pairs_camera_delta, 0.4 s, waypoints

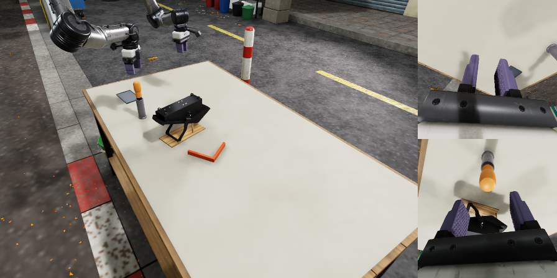R -365 -344 1290, -1 80 60, 21 -59 78, 66. L -151 -506 1490, 1 79 61, -47 54 -70, 28. Base. Camera 788, 0 -80 -61

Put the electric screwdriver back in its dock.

done
